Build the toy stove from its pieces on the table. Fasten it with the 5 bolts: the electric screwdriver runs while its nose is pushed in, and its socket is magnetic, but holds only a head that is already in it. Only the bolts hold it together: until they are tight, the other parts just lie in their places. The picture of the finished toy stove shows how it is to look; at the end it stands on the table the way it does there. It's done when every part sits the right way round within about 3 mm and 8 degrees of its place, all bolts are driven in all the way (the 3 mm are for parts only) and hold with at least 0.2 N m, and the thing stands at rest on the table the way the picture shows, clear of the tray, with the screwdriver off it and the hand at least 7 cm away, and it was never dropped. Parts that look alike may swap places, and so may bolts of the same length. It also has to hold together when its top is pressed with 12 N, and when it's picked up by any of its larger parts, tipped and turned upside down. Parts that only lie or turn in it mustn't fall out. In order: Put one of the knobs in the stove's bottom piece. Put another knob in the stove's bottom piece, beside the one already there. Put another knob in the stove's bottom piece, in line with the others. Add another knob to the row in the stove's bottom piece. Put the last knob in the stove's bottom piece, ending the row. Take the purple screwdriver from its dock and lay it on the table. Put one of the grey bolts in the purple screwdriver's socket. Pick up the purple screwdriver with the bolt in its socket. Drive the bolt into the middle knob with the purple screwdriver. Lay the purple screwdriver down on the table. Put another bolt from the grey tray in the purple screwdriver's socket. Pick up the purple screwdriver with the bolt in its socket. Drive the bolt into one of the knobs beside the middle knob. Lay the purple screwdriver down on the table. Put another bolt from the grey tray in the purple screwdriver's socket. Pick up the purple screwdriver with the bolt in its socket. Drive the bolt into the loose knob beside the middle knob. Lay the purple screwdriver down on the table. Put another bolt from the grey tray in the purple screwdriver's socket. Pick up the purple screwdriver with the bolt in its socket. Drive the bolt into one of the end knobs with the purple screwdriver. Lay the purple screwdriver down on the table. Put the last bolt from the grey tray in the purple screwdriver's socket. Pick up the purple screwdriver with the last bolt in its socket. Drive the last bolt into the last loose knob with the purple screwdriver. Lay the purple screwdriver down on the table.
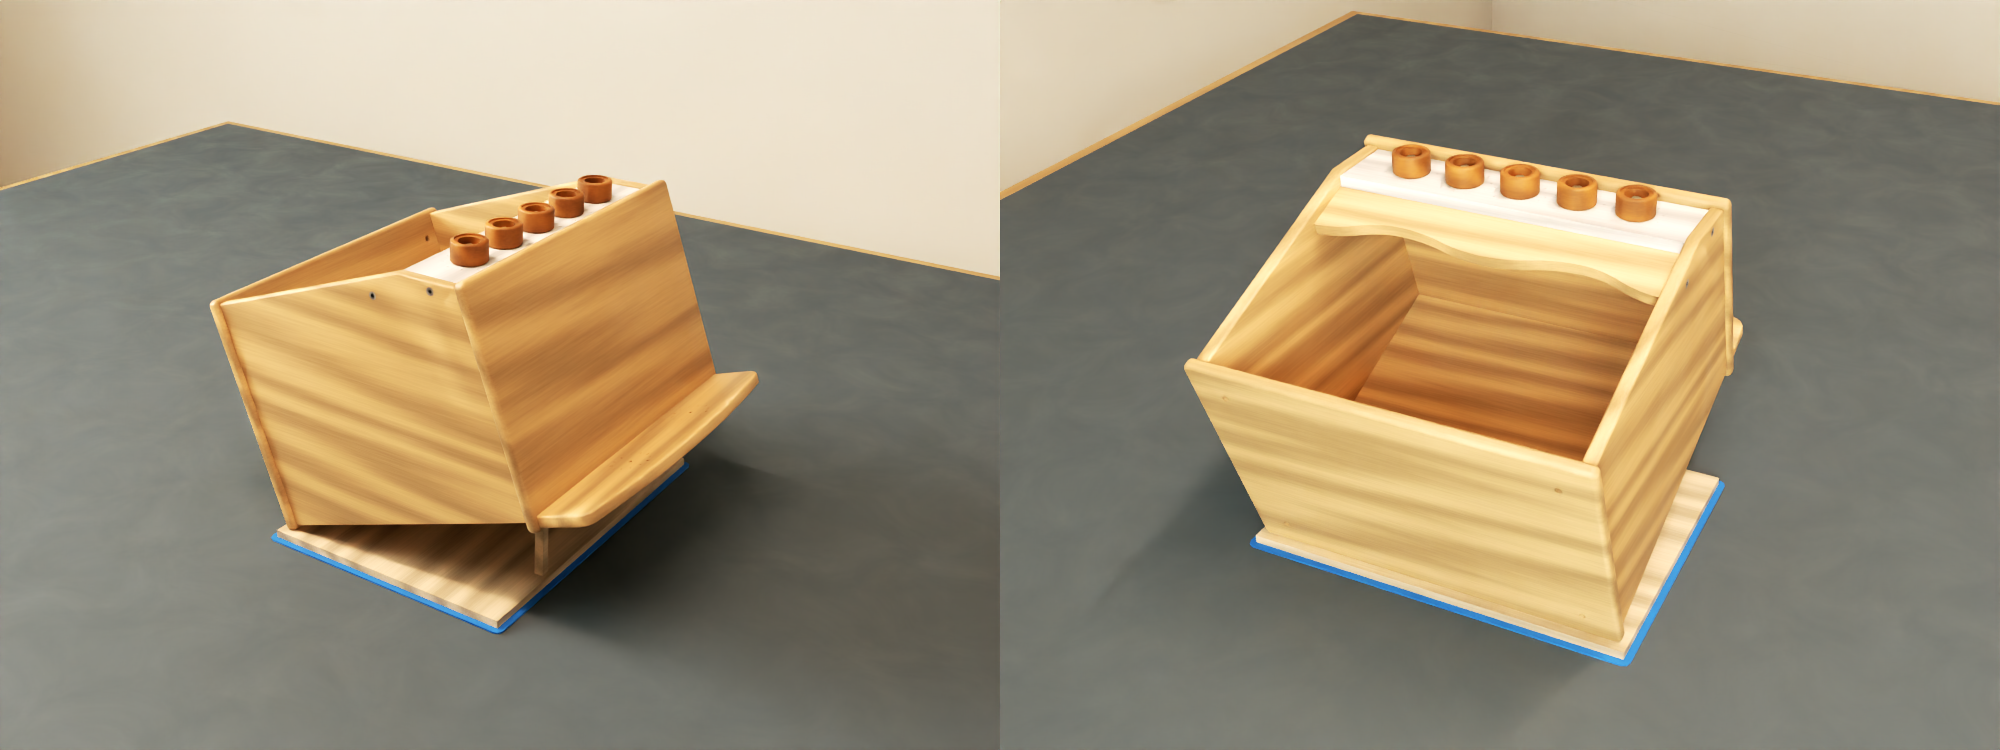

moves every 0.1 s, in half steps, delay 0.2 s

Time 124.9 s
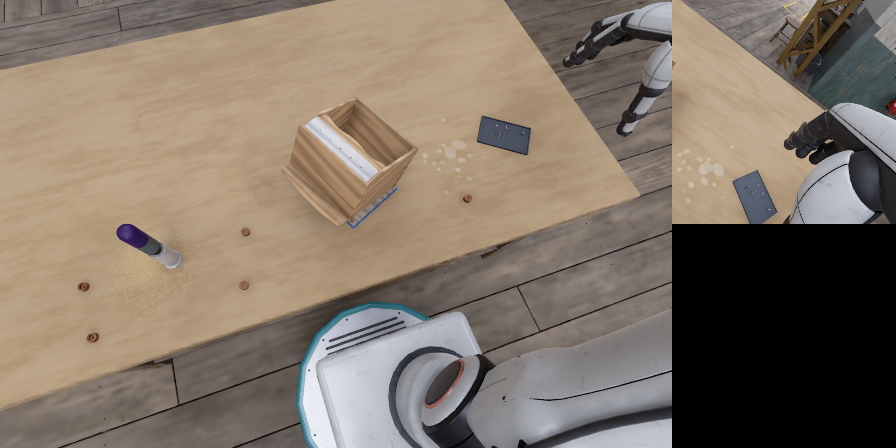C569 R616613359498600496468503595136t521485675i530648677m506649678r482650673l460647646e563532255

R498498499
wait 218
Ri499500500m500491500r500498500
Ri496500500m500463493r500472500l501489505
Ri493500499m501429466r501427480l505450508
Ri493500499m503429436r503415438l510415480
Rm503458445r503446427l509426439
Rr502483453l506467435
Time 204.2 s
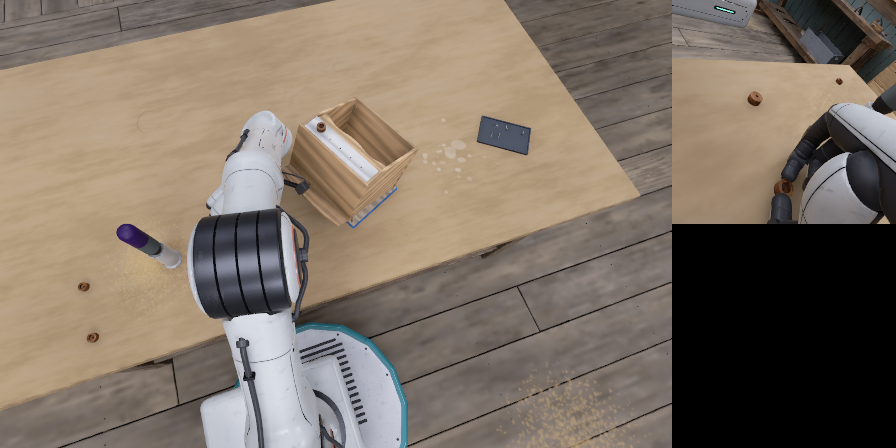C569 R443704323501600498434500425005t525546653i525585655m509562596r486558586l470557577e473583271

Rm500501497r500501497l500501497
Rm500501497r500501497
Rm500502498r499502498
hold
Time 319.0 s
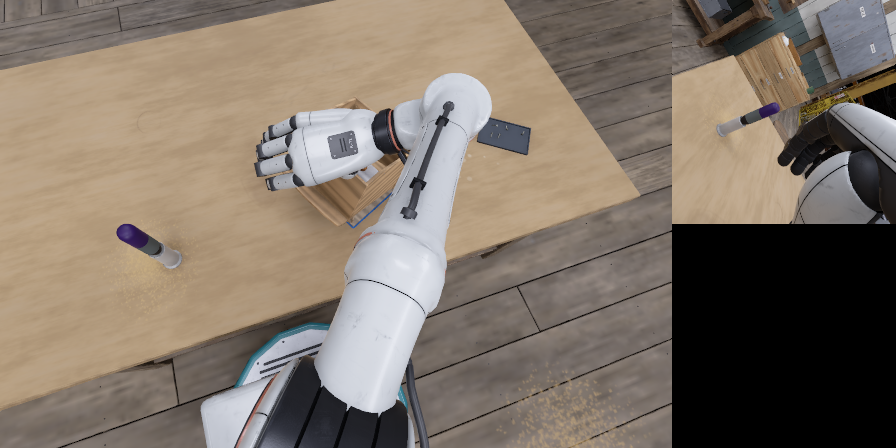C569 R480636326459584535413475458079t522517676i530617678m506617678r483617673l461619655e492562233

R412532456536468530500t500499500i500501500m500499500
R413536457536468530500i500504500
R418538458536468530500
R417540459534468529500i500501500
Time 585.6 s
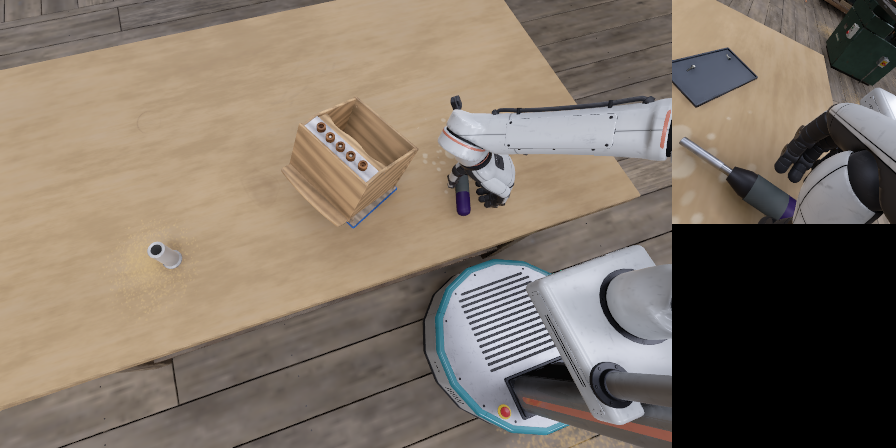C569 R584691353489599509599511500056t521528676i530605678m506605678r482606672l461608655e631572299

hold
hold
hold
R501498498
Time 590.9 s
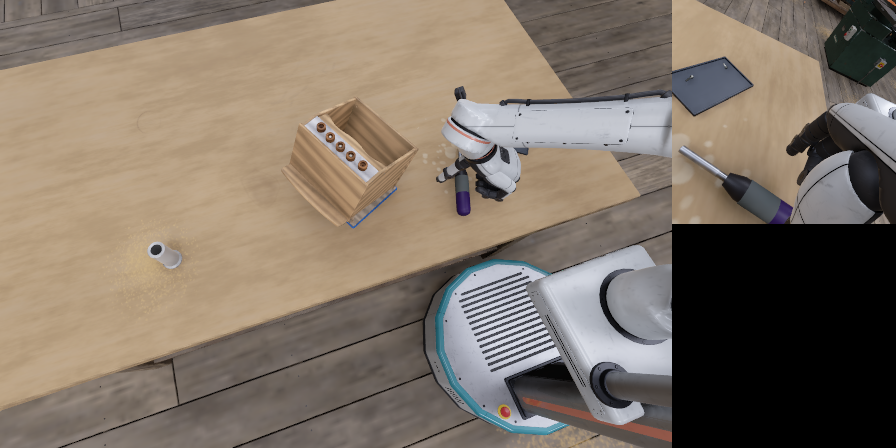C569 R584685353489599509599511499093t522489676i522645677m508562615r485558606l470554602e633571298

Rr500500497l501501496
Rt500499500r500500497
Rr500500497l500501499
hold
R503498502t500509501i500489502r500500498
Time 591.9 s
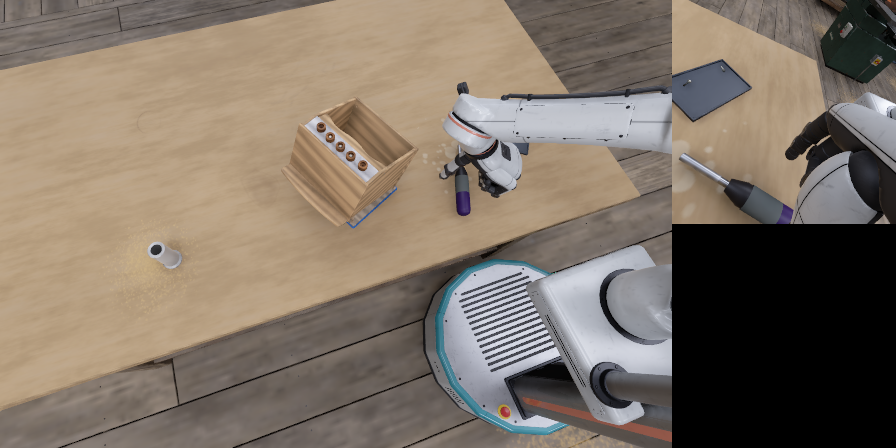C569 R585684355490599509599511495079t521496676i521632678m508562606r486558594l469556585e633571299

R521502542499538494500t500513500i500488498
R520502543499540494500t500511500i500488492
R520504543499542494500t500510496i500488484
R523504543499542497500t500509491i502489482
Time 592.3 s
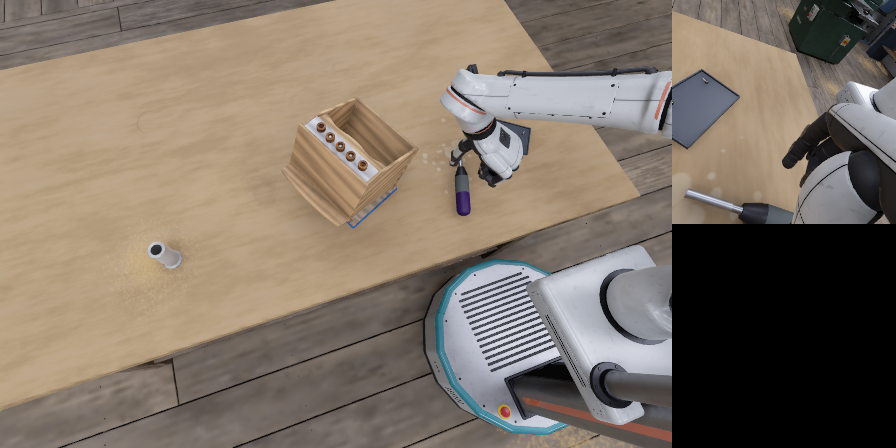C569 R588684362494599510597508476058t521511677i522619678m508562606r486558594l469556585e630576306

R524506544499542497500t501510483i502490488
R524506544498542496500t501506486i502490495
R523506543499542494500t500503491i501491499
R523506545500542496500t501507494i501489500
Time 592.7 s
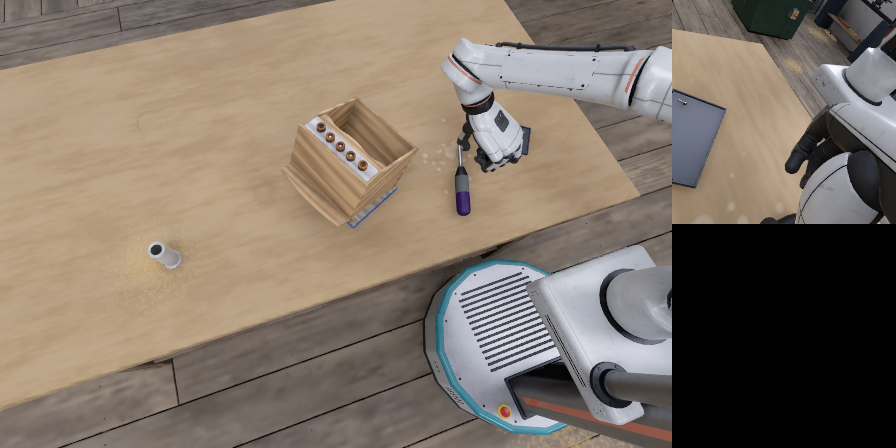C569 R593685372501600510584504446035t522525670i523601659m508562606r486558594l469556585e628583317

R523508545500542496500t502511496i502487500
R522508544499540497500i501494499
R523508545499542497500t501507499i501495499
R524508544499542497500t500508500
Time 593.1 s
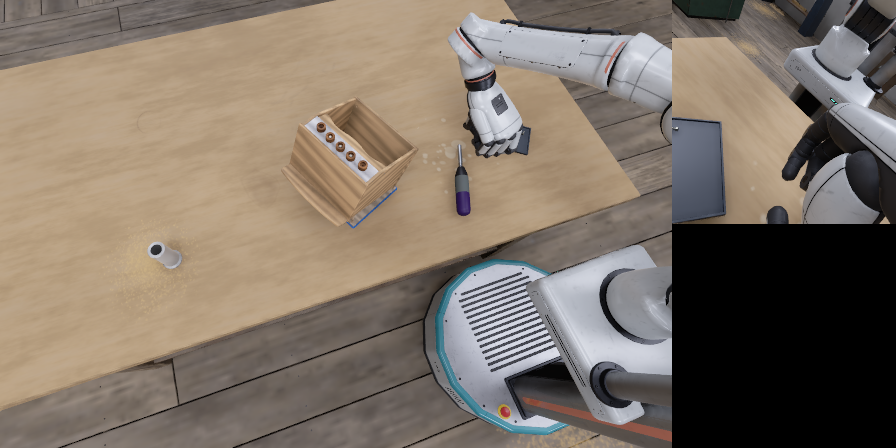C569 R598687383509599506560500420017t523536655i525587657m508562605r486558594l469556585e629591328

R524510544500540496500t500509500i500497500
R523510545500540496500t500498500i500499500
R523510545499540497500t501502498i501494498m500500498r500500498l501500498
R523510545499540497500t501508496i502489495m501499495r500500496l501501496
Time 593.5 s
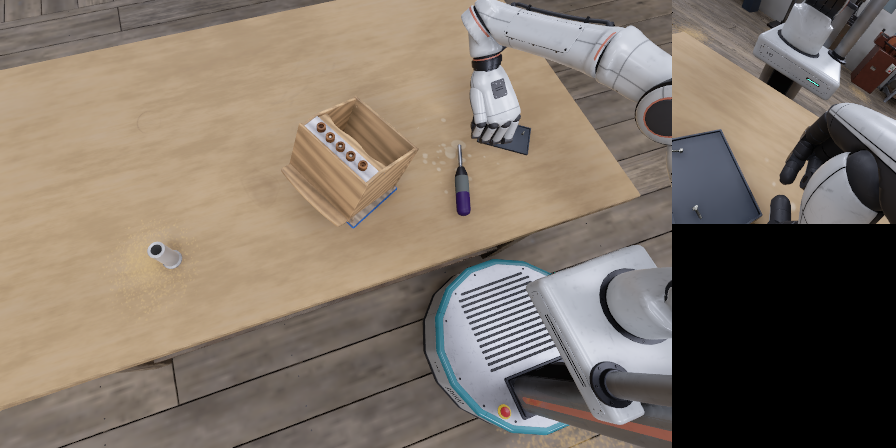C569 R603690394514599502531497405004t524547655i526582657m508562605r486558594l469556585e632602339

R523512543499536497500t501514494i502486493r500500496
R520512536501530498500t501511496i501492496m500500495r500500496l501501496
R515512528501524498500t499499503i498509505m500500503r500500503l500500503
R511512524503516499500i498510505m499502505r500500503l500498504
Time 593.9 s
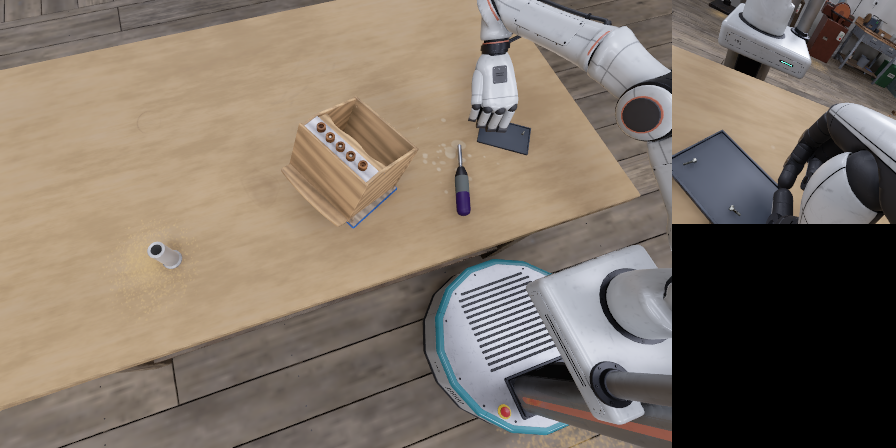C569 R607692402517598496504495400000t525552652i528574653m509561602r486557591l470556582e636614348

R510514518503510499500m500500503r500500503
R506506509m500500502r500500501
Rt500499501l501500501
R500496500
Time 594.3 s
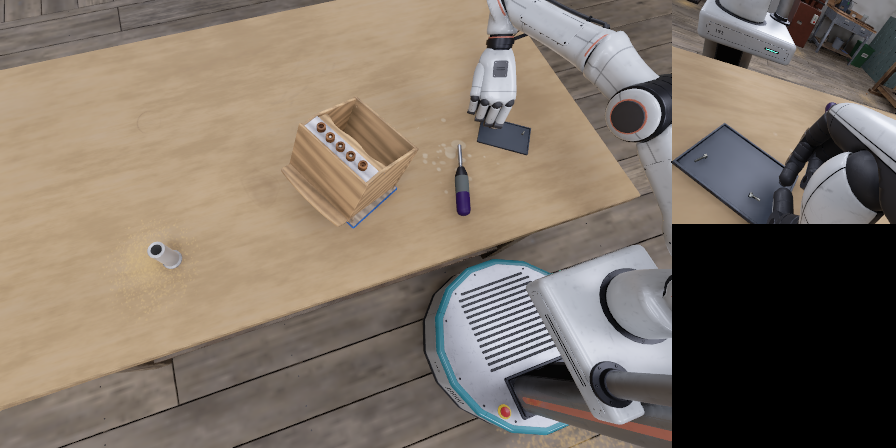C569 R610695408518598493488495401000t525553654i526580657m509562604r486557593l470555584e639621353

hold
R501500498500500500500
hold
R501498498
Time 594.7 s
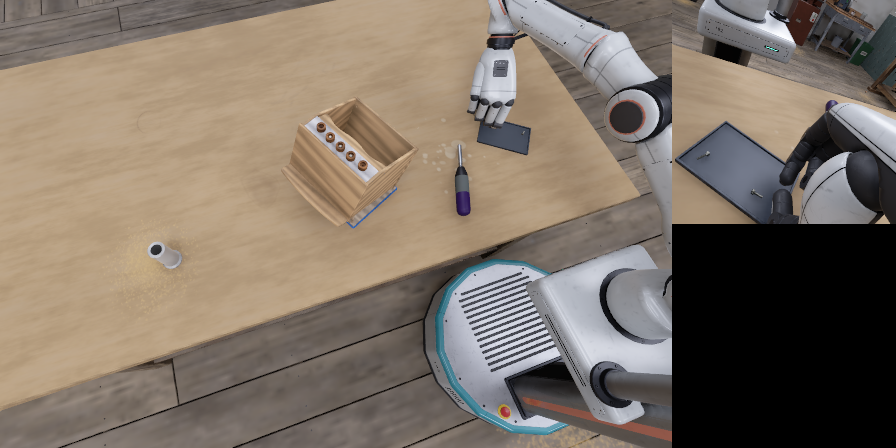C569 R610696409518598493487496401000t524552655i526581657m509561605r486557594l470555585e639621353

hold
hold
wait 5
R507502497502498501500
R517510496507490507500
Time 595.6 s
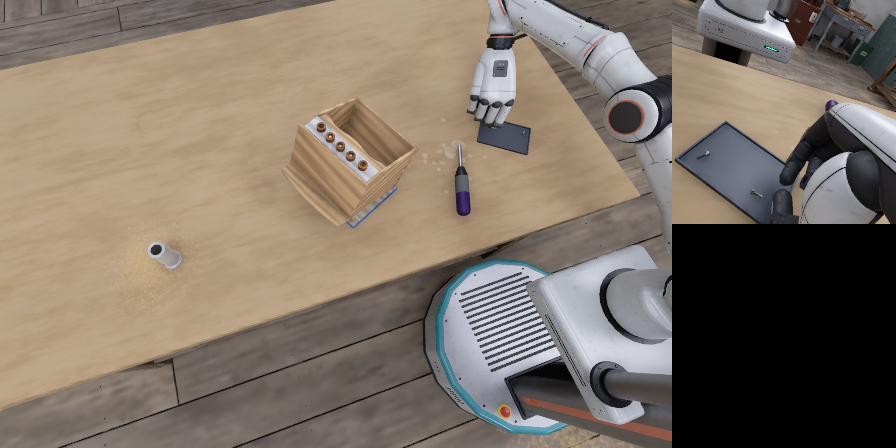C569 R610696409518598493487495401000t524552655i526581657m509561605r486557594l470555585e639622353

R522518495510482511500
R522522495510484511500
R517522496508488510500
R508516498
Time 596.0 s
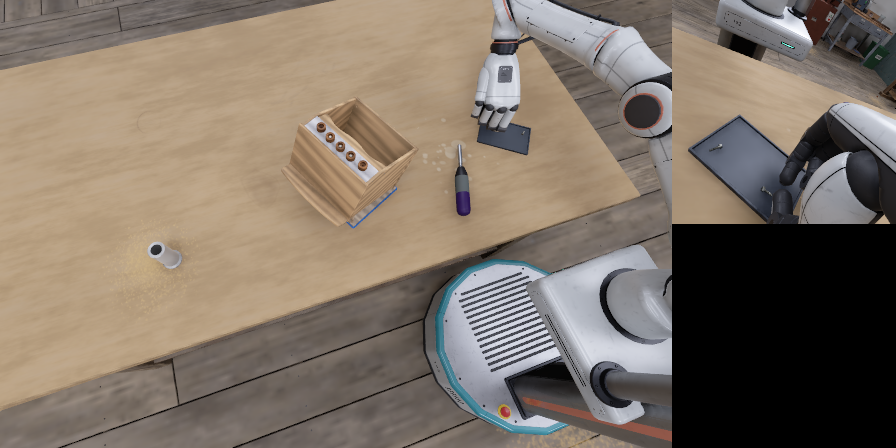C569 R613699409513599499496500400000t524552655i526581657m509561605r486557594l470555585e640615351

R504512498
hold
hold
Rt500502500i500498500
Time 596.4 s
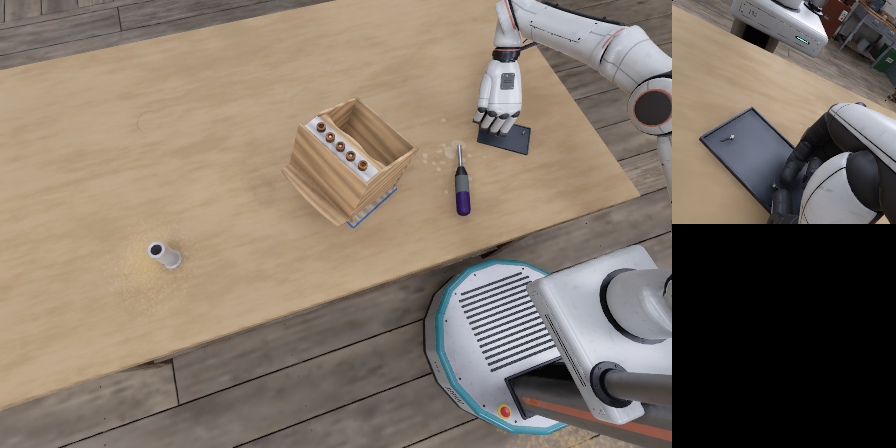C569 R615703409510599502499502400000t524552655i526581657m509561605r486557594l470555585e641611350

Rt500505500i501495500
Rt500505500i501495500
Rt500504500i501494500
Rt500500499i500499499
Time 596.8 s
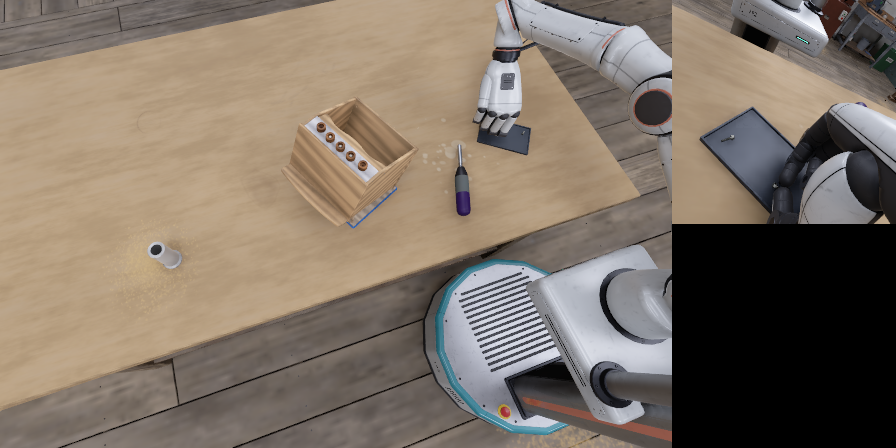C569 R615703409510599502499502400000t524555655i526578657m509561605r486557594l470555585e641611350

Rt500503498i500496498m500501498r500500498l500501498
Rt500504498i500496498m500499495r500500496l501500496
R500498496m500500495r500500496l501501496
R504498490m500500495r500500496l501501496
R505498484m500500495r500500496l501501496
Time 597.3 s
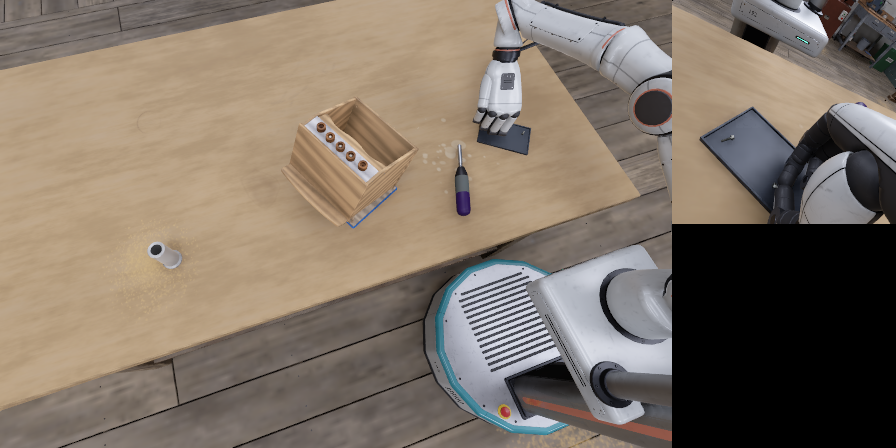C569 R615703409510599502499502400000t524557654i526575657m509562603r486557592l470556583e641611350

R505498482m500500496r500501496l500501497
R503498483m500500496r500501496l500501497
R506498487m500500497
R504498490t500502499i500498499m499500500r500500499l501500500
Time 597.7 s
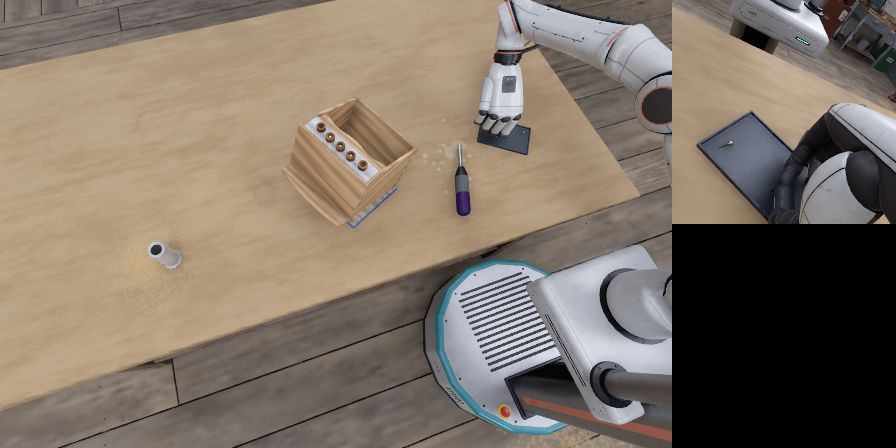C569 R615703406510599502499502400000t524558654i526575657m510561596r486557586l470557578e642608348

Rt501498500i500502499m499500506r500499503l500499502
Rt500495500i499506500r499502506l500499505
Rr499500508l500499504
Rm500500503r500499506
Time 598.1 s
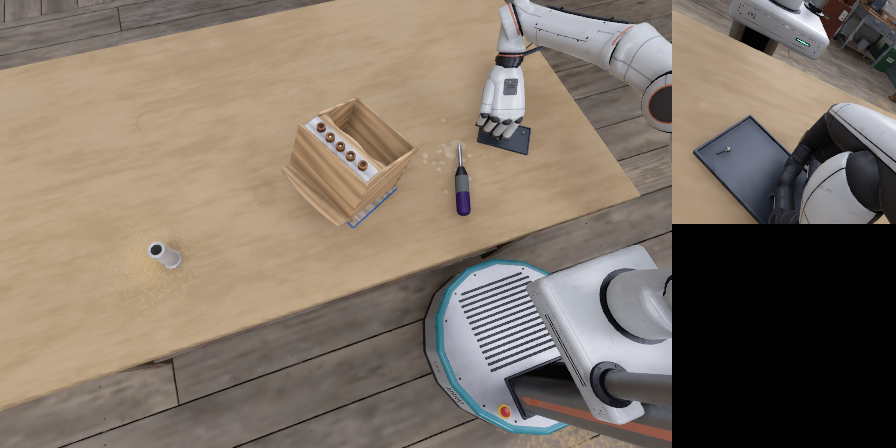C569 R616703404510599502499502400000t524557654i526576657m509561596r486557585l470557577e642606347

Rm500500503l500500502
R503494499m500500503l500500502
R501486498m500500503l501500503
R496478500498500496500m500500503
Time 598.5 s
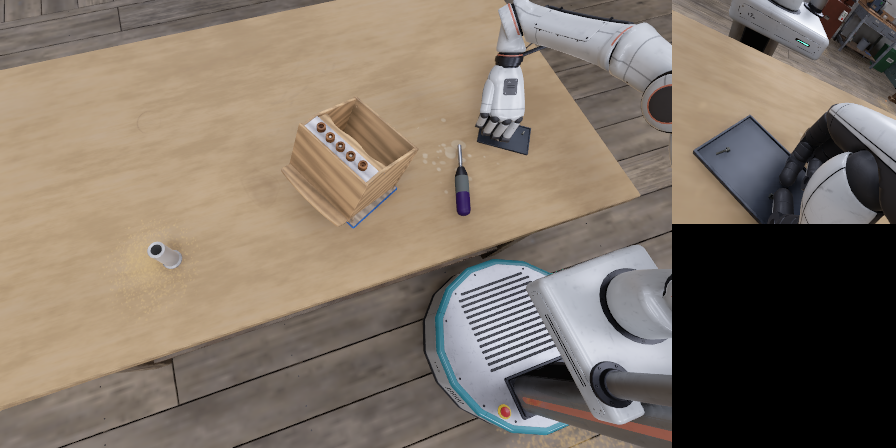C569 R616703404510599502499502400000t524553654i526581657m509561601r486557593l469556581e642606347

R488476500494500491500m500501503
R483476501490500489500l500499501
R481478500490500489500m500501501
R488486500494502491500
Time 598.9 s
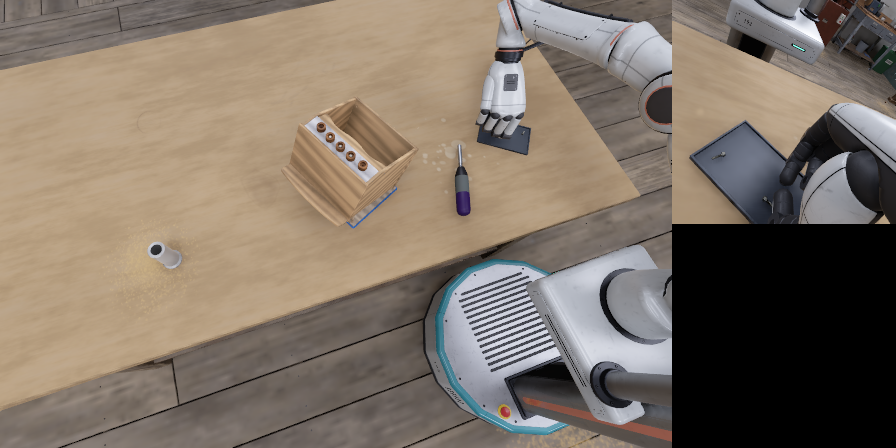C569 R615699404513599500499500400000t524553654i526581657m509561605r486557593l470556584e641607347

hold
hold
hold
hold
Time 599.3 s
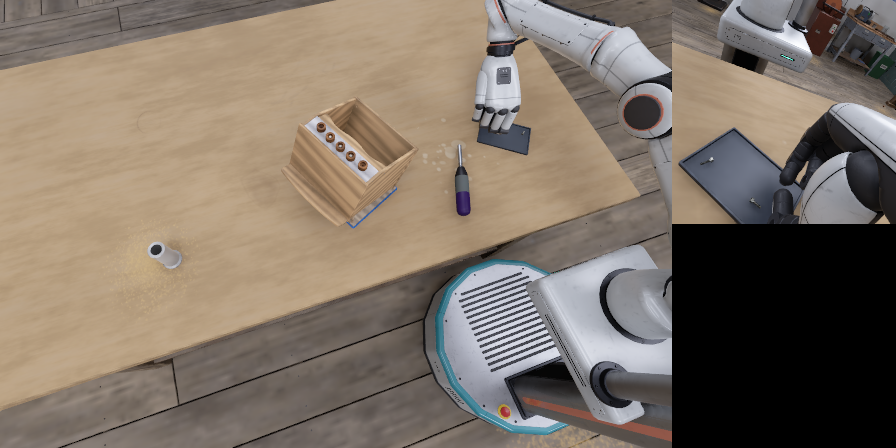C569 R612696405518598495498496400000t524553654i526581657m509562605r486557593l469555585e638614349

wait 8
R504502500
R512514507503504499500
R518524513506508499500
R518524513504508500500
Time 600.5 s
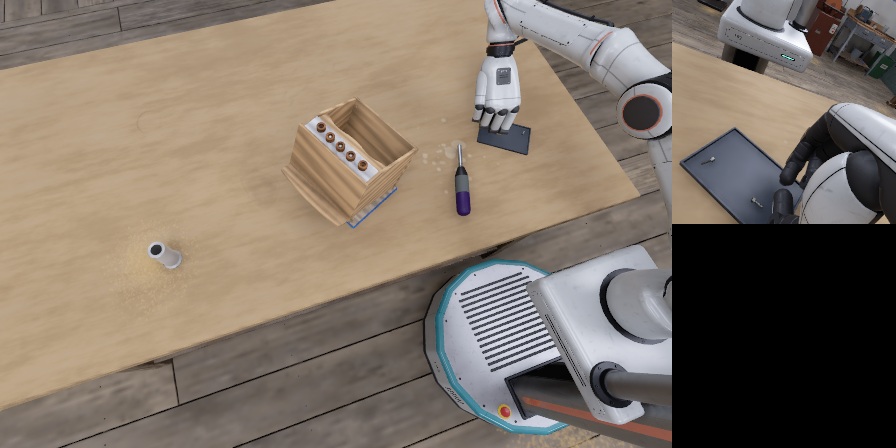C569 R612697405518598495498496400000t524553654i526581657m509562605r486557593l469555585e638614350

R512518507503504502500
R505514503
R502510501
R501506498
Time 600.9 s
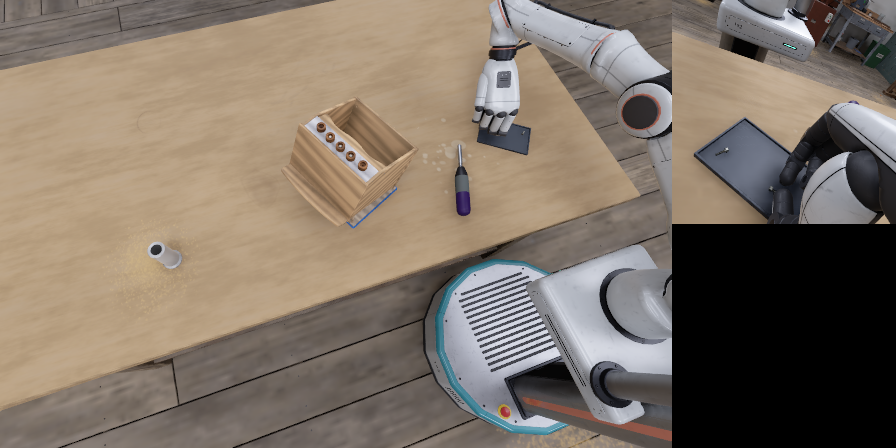C569 R615702408518598497493498400000t524553654i526581657m509562605r486557593l469555585e640616351

R501504498
R501502498
hold
R501502498t500499501
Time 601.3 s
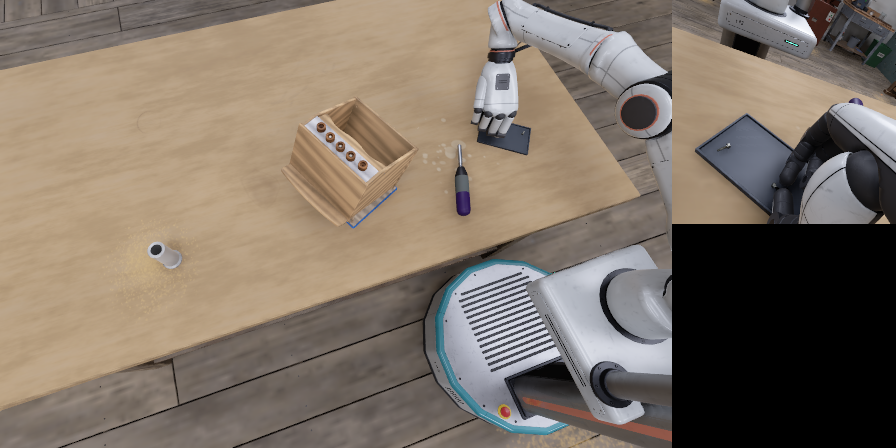C569 R615703408518598497493499400000t524553654i526581657m509562605r486557593l469555585e640616351

hold
R501502498500500500500
hold
Rt500498502
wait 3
R504502498t499497502
hold
hold
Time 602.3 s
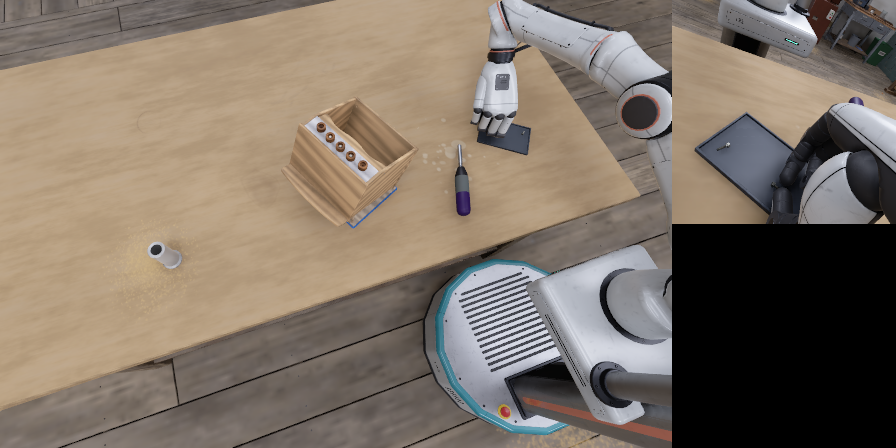C569 R615703408518598498493499400000t525553654i526581657m509562605r486557593l469555585e640616351

R501504498t499501501i500497500
Rt500504500i501495500
Rt500505500i501494500
Rt500504500i501495500
Rt500499500i500499500
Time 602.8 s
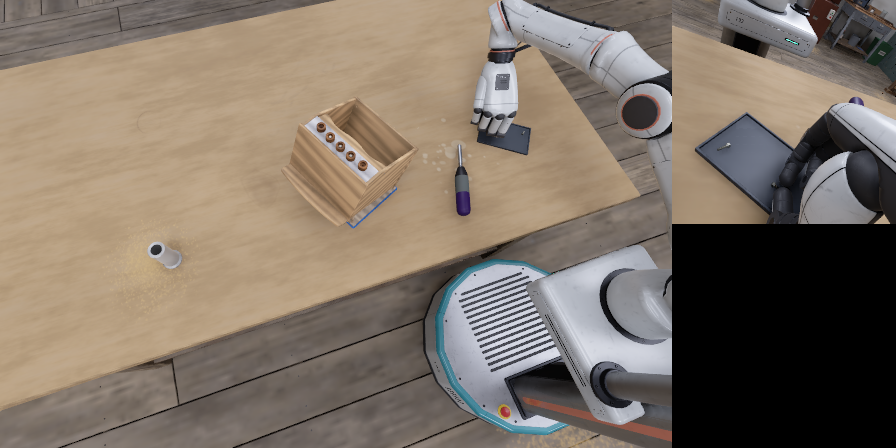C569 R615703408518598498493499400000t524555655i526579657m509562605r486557593l469555585e640616351

Rt500502499i500496498m500500498r500501499l501501499
R504504498499500502500t501505497i501494496m500499495r500500496l501501496
R506502499500500512500t501507497i501493496r500500496
R507500497503500521500m500500495r500500496l501501496
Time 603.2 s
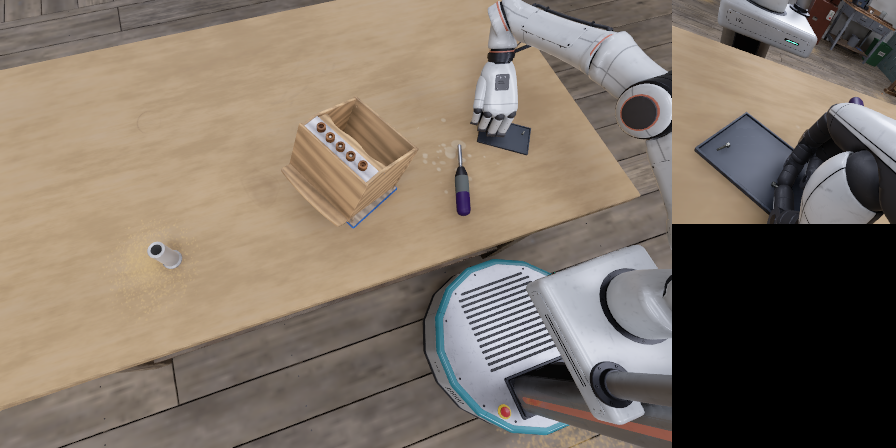C569 R615704408518598498493499400000t525557654i527576657m509562605r486557593l470555585e640616351

R507500497502500523500m500500495r500500496l501501496
R506498499502500520500t500503499i500497499r500500496
R504496500500500512500t500502499i500498499m500500496r499501496l500500497
R504494498m500501498r499502498
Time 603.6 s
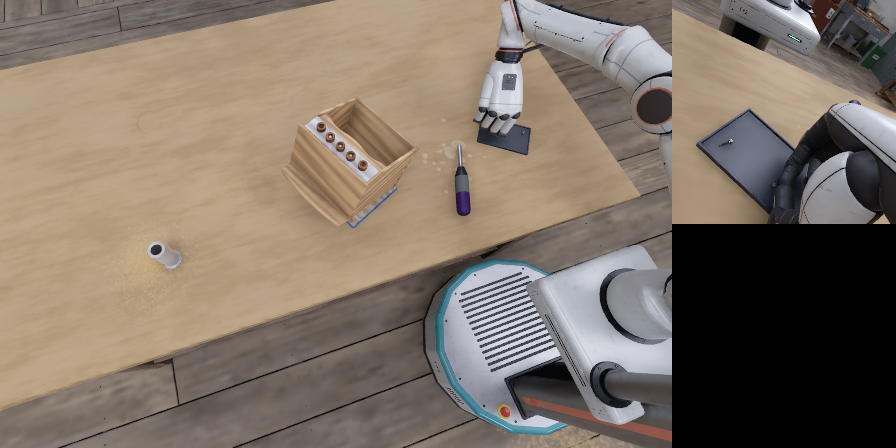C569 R616704408507600499493500400000t525558654i527574656m509562598r486557588l470557579e643611350

R501488498
R501480498m500501501r500501501l500500501
R501476498
R501476498
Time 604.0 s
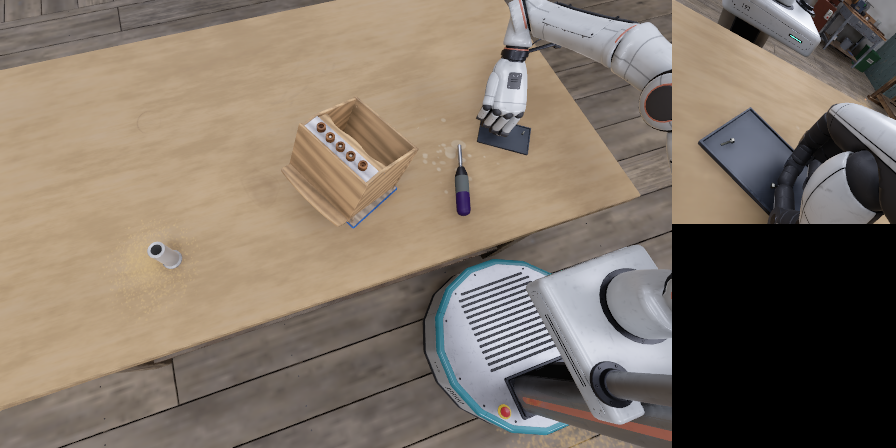C569 R616702408502600499493499400000t524558654i527574656m510562595r486558584l470557576e645609350

R501484498
hold
Rm499500501
hold
